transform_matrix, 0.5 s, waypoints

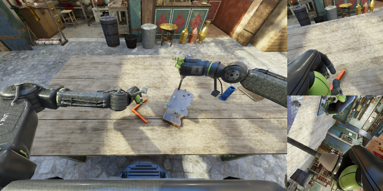R 555 -190 280, 94 15 -30, -17 98 -6, 0, tips 14 42 123, 21 48 125, 4 45 122, -12 47 122, -27 89 109. L 463 11 116, 14 -45 -88, -98 -16 -8, 5, tips 18 -32 107, 18 -61 108, 6 -44 74, -10 -41 66, -22 -40 59. Base. Head 0 50. Camera 98 0 583, 64 0 -77, 0 -100 0
right matrix: -0.289 -0.171 0.942 0.555 -0.105 0.984 0.147 -0.190 -0.952 -0.057 -0.302 0.280; gripper: 0.000; thumb: 0.014 0.042 0.123; index: 0.021 0.048 0.125; middle: 0.004 0.045 0.122; ring: -0.012 0.047 0.122; little: -0.027 0.089 0.109
left matrix: 0.103 -0.985 0.141 0.463 -0.877 -0.157 -0.453 0.011 0.469 -0.077 -0.880 0.116; gripper: 0.005; thumb: 0.018 -0.032 0.107; index: 0.018 -0.061 0.108; middle: 0.006 -0.044 0.074; ring: -0.010 -0.041 0.066; little: -0.022 -0.040 0.059
base: 0.000 0.000 0.000
head: 0.001 0.872

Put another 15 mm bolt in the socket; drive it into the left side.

right matrix: -0.326 -0.173 0.929 0.552 -0.109 0.983 0.145 -0.190 -0.939 -0.054 -0.340 0.272; thumb: 0.023 0.065 0.112; index: 0.018 0.022 0.110; middle: 0.004 0.043 0.121
left matrix: 0.433 -0.867 0.246 0.479 -0.814 -0.493 -0.306 0.084 0.386 -0.068 -0.920 0.094; thumb: 0.017 -0.032 0.107; ring: -0.010 -0.040 0.066; little: -0.021 -0.040 0.059
